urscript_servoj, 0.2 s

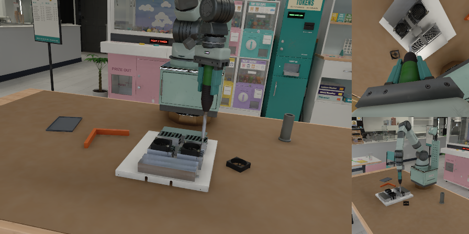R joints 16 29 42 121 -31 40 -101, 377 94 234, 0 0 -100, -53 -85 0, 37. Camera 1210 152 428, -93 -17 -33, -20 98 7
servoj([0.2750, 0.5121, 0.7292, 2.1199, -0.5365, 0.6945, -1.7665])
rq_move(155)

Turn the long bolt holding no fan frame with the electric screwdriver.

servoj([0.3883, 0.5667, 0.8773, 2.1191, -0.6471, 0.7458, -2.1382])
rq_move(255)
